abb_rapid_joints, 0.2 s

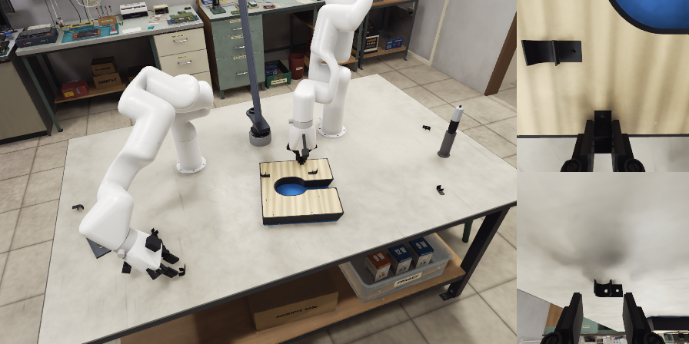R joints 5 44 -42 100 63 78 37, 578 -482 49, 12 57 -82, -98 21 0, 40. L joints 43 -12 8 161 4 31 31, 258 88 67, 1 -1 -100, -29 -96 1, 16. Camera 1276 -384 923, -74 21 -64, 32 95 -6
T_ROB_R: MoveAbsJ [4.9,44.0,-42.4,99.5,63.1,77.6,36.9], vmax, fine, tool0;
T_ROB_R: g_MoveTo 39.9;
T_ROB_L: MoveAbsJ [43.2,-12.1,8.2,160.9,3.6,30.5,31.3], vmax, fine, tool0;
T_ROB_L: g_MoveTo 15.8;

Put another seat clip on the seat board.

T_ROB_R: MoveAbsJ [5.2,44.9,-41.6,100.1,64.3,76.3,36.2], vmax, fine, tool0;
T_ROB_L: MoveAbsJ [43.1,-11.9,8.2,160.9,3.6,30.0,31.3], vmax, fine, tool0;
T_ROB_L: g_MoveTo 8.9;
